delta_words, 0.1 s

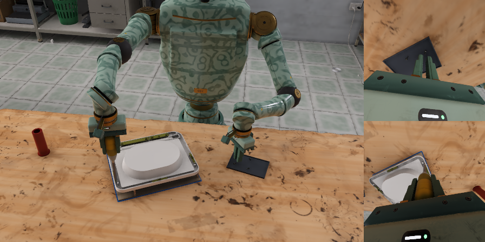R -228 737 826, -1 100 0, -99 -1 -14, 33. L 218 903 965, 0 100 0, -45 0 90, 10. Base. Camera 937, 0 60 80, 100 0 0

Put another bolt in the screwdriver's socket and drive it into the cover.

R left 1 down 1 tipaway 0 close 33 L right 0 open 1 B500500500
